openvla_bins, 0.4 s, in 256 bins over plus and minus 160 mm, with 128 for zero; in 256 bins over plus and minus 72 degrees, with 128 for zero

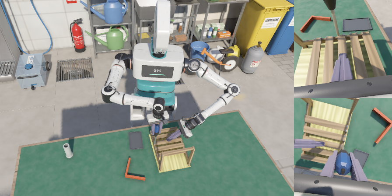R 59 218 1468, -4 71 70, -95 18 -24, 34. L 153 289 1589, -73 59 35, -24 -70 67, 0. Base. Camera 1395, 4 -70 -71

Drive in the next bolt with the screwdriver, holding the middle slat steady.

128 132 132 128 127 128 0 128 128 128 128 128 128 0 128 128 128
